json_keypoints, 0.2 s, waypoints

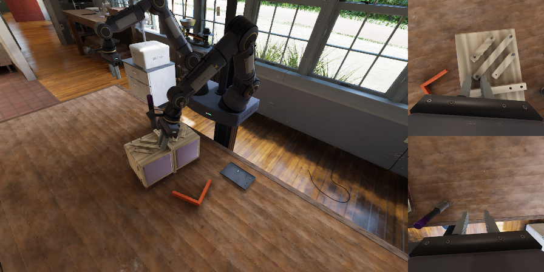R 452 -400 291, 0 0 -100, 0 -100 0, 36. L 572 121 181, 34 -14 -93, -36 -93 0, 20. Base. Camera 900 605 725, -59 -47 -65, -65 76 5
{"right": {"points": [452.7, -400.3, 411.1, 452.4, -371.8, 291.2, 452.6, -427.8, 291.0]}, "left": {"points": [530.9, 137.0, 292.8, 564.9, 102.0, 181.3, 579.4, 139.5, 181.2]}, "base": [0.0, 0.0, 0.000]}

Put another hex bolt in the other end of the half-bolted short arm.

{"right": {"points": [452.8, -400.3, 411.1, 452.4, -371.9, 291.2, 452.6, -427.9, 291.0]}, "left": {"points": [531.0, 136.0, 299.1, 565.1, 101.4, 187.5, 579.3, 139.0, 187.5]}, "base": [0.0, -0.2, 0.000]}
